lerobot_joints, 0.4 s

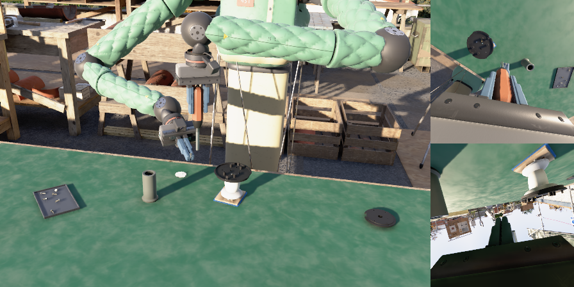R joints 26 50 -57 119 0 -29 -127, 711 -120 127, 77 54 -35, -57 82 2, 2. L joints 76 20 -81 100 77 -96 105, 720 -94 278, 1 1 -100, 44 -90 0, 29. Torso joints 777. Base. Camera 1753 144 668, -89 -16 -42, -19 98 3
{"right_j1.pos": 26.2, "right_j2.pos": 49.9, "right_j3.pos": -57.5, "right_j4.pos": 118.8, "right_j5.pos": -0.1, "right_j6.pos": -29.0, "right_j7.pos": -127.2, "right_grip.pos": 1, "left_j1.pos": 76.0, "left_j2.pos": 19.6, "left_j3.pos": -81.1, "left_j4.pos": 100.4, "left_j5.pos": 76.9, "left_j6.pos": -96.4, "left_j7.pos": 105.0, "left_grip.pos": 26, "t1.pos": 776.7, "forward.pos": 0.0, "left.pos": 0.0, "turn_left.pos": 0.0}

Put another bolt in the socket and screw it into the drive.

{"right_j1.pos": 24.9, "right_j2.pos": 49.2, "right_j3.pos": -56.6, "right_j4.pos": 118.7, "right_j5.pos": -2.3, "right_j6.pos": -27.9, "right_j7.pos": -127.0, "right_grip.pos": 0, "left_j1.pos": 76.0, "left_j2.pos": 19.5, "left_j3.pos": -81.0, "left_j4.pos": 100.3, "left_j5.pos": 76.9, "left_j6.pos": -96.5, "left_j7.pos": 105.5, "left_grip.pos": 0, "t1.pos": 776.9, "forward.pos": 0.0, "left.pos": 0.0, "turn_left.pos": 0.0}
